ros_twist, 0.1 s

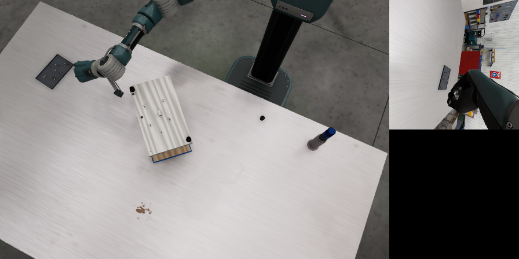R 569 -619 153, -48 -50 -72, 76 -65 -6, 5, tips 15 32 124, 16 60 126, 7 45 63, -10 43 56, -22 42 51. Base. Camera 943 26 1310, -28 -13 -95, -44 90 1

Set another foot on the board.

twist: {linear: {x: 0.001, y: 0.212, z: 0.036}, angular: {x: 0.83, y: -0.27, z: 0.14}}
gripper: {position: 0.000}
thumb: {thumb_x: 0.000, thumb_y: 0.000, thumb_z: 0.000}
index: {index_x: 0.000, index_y: 0.000, index_z: 0.000}
middle: {middle_x: 0.000, middle_y: 0.000, middle_z: 0.000}
ring: {ring_x: 0.000, ring_y: 0.000, ring_z: 0.000}
little: {little_x: 0.000, little_y: 0.000, little_z: 0.000}
cmd_vel: {linear: {x: 0.000, y: 0.000}, angular: {z: 0.00}}
